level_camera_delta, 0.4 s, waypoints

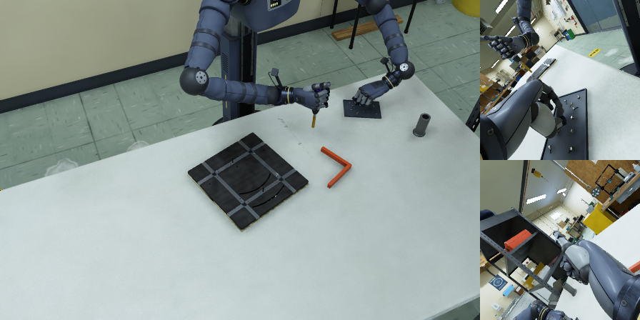R 321 1106 1263, 90 -14 40, 38 -17 -91, 0, tips 66 95 80, 21 37 72, 5 32 64, -11 30 63, -29 43 73. L 483 1346 1413, -31 94 -14, 89 34 30, 0, tips 18 -40 107, 19 -52 108, 7 -44 68, -10 -41 61, -21 -40 56. Base. Camera 1369, 0 77 64, 100 0 0

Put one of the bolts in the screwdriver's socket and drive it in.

R500500500500500500500t498501500i500501497m500502497r500502498l500500499 L500517500503500501501t499499499i500503498m500500499r500500500l500500500 B500500500
